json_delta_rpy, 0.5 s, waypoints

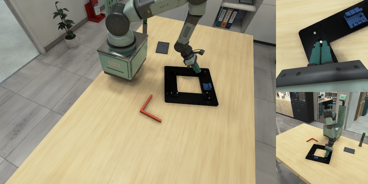R 448 172 38, 66 5 -75, 7 -100 -1, 6. Camera 394 -654 743, -26 55 -79, 91 42 -1

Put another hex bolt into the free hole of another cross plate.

{"arm": {"position": {"x": -1.1, "y": -1.1, "z": -0.4}, "rotation": {"roll": 0.0, "pitch": 0.1, "yaw": 0.0}, "grip": 0.06}}
